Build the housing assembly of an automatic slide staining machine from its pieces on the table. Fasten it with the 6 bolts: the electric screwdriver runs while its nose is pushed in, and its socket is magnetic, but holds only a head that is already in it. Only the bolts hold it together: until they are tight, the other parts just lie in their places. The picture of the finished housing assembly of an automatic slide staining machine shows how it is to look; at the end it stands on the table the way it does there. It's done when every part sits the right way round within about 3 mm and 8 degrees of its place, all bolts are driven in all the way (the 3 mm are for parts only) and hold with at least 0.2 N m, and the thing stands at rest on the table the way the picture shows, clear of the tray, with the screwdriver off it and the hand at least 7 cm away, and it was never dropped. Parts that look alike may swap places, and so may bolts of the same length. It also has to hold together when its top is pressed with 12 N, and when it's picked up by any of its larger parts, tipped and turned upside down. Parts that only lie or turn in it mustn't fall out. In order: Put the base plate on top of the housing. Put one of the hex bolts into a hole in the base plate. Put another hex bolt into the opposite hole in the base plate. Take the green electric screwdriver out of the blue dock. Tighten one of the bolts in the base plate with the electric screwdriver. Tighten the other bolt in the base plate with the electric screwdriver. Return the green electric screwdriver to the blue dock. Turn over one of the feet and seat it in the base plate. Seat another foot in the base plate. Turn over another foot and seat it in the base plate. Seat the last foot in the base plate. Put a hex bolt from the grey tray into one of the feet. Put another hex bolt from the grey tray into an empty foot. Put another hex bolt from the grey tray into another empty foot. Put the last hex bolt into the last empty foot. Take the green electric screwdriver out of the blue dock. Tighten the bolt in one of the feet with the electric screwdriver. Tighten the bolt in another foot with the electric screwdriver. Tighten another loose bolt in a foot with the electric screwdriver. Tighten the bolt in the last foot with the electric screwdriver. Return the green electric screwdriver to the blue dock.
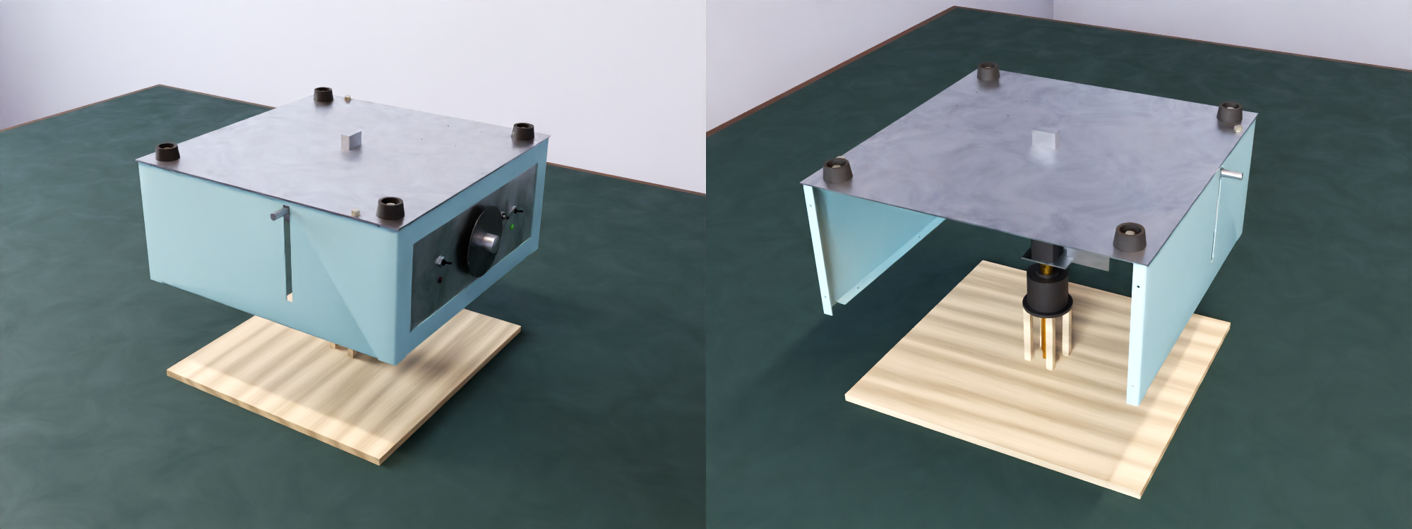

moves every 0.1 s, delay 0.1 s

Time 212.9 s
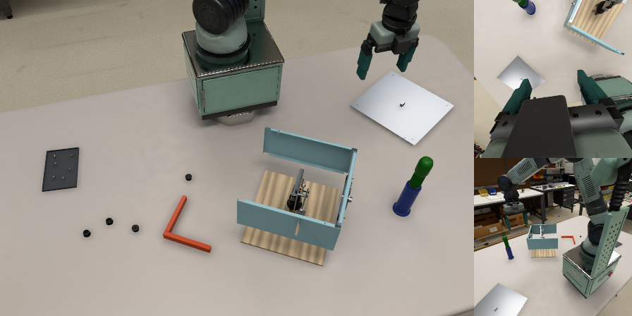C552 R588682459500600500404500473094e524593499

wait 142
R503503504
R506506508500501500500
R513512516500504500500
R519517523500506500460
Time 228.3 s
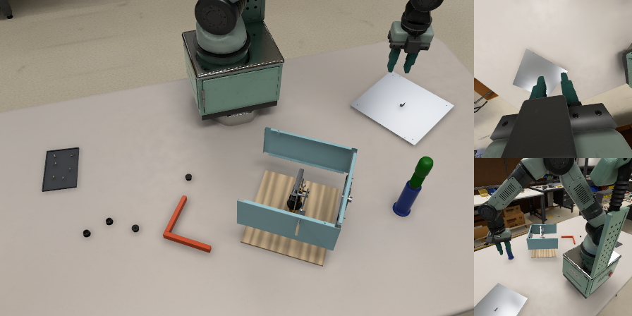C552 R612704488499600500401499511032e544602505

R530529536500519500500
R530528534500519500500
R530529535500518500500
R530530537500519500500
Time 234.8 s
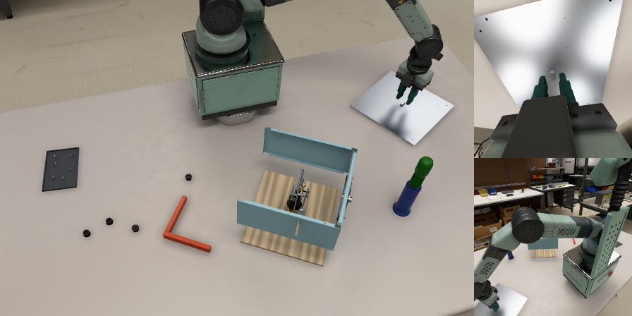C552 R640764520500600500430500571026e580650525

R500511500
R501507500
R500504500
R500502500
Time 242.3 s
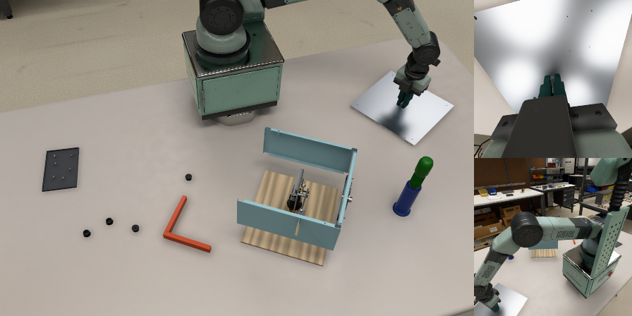C552 R640769519500600500430500571008e581654524

R495474492500494500500
R489466486500489500500
R484463481500483500500
R480464477500478500500
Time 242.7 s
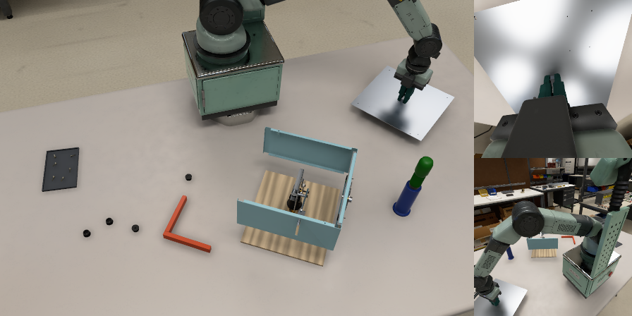C552 R636758515500600500421500562008e579645522

R477466474500475501500
R476468473500473501500
R477471473500472500500
R479475475500472500500
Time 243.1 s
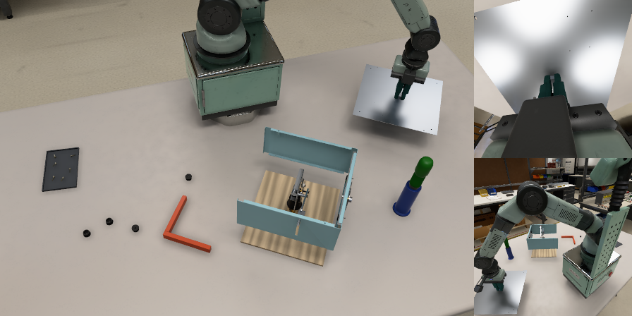C552 R627745505500600500404500529008e571630513

R480476476500472500500
R480477476500472501500
R480478476500473501500
R481479477500473501500
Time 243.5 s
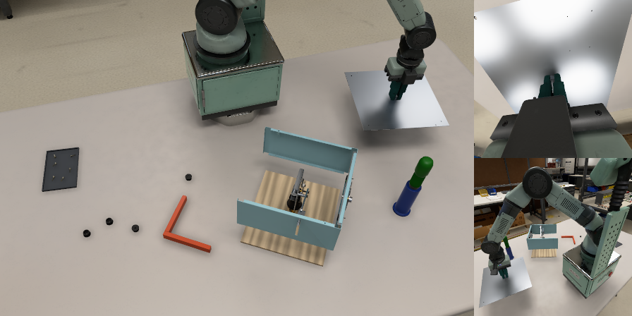C552 R619736495500600500401500488008e563620503

R482480477501472500500
R482480478501472500500
R482481479500472500500
R482482480500473500500e478488481
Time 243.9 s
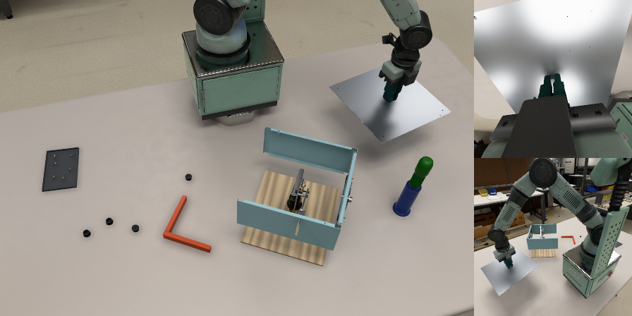C552 R611729485500600501414500449008e554614494

R482483479500473500500
R481483478500472500500
R481483479500472500500
R481483478500473501500
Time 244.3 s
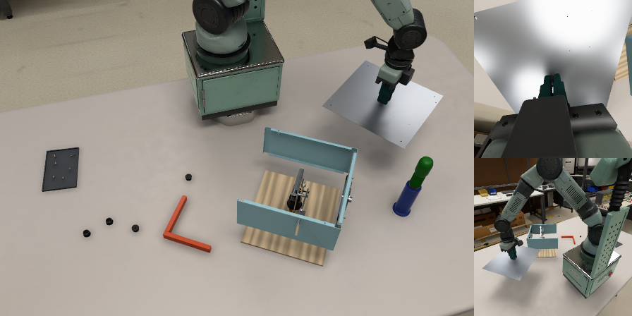C552 R603722477500600501442501419008e545609487

R481483476500473500500
R481484476500472500500
R481487477500472500500
R481489476499472500500
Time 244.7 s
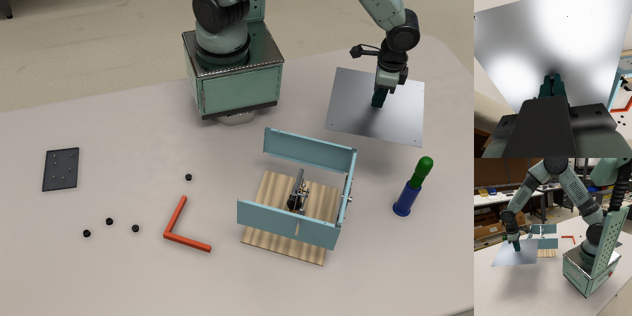C552 R595716468500600501479501402008e536605481

R481491475500473500500
R481493474500473501500
R480495472500472500500
R478497472500472500500
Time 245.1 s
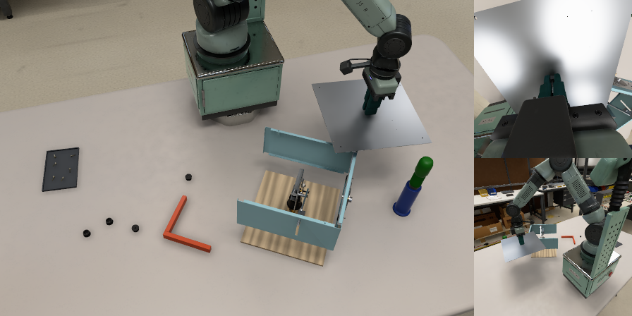C552 R588714457499600501519501402008e527604475

R475498471500473500500
R475498470499473500500
R475498468499473500500e475505481
R475498465500472500500
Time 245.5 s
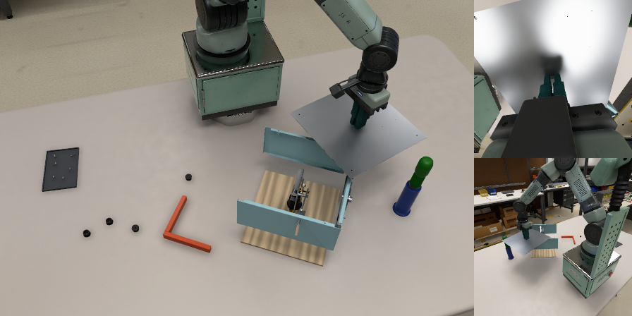C552 R578713445500600500556500417008e518605468

R475498462500473500500
R474498463500474500500
R471499462499475500500
R470499462500478500500
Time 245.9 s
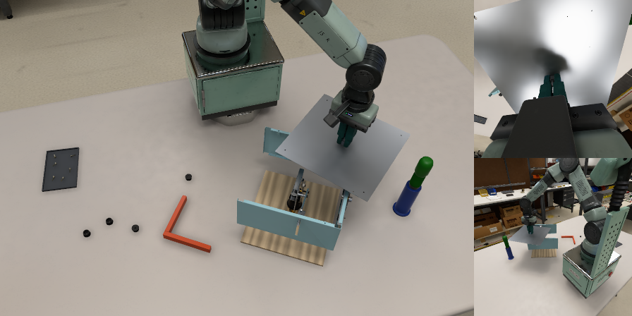C552 R567713430500600501584500446008e507608460

R472499463500482500500
R476499466500488500500
R481500472499493500500
R486499480
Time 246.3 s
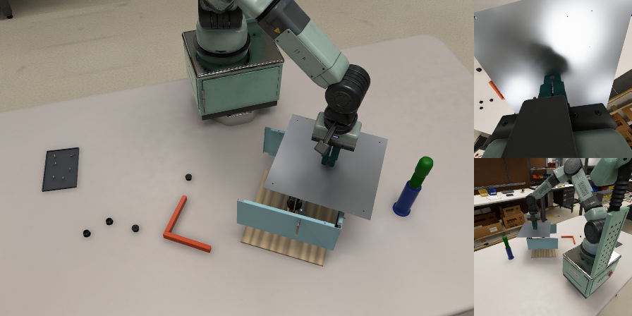C552 R556714415500600501594500467008e498613454

R491499488
R497498494500500500500
hold
hold
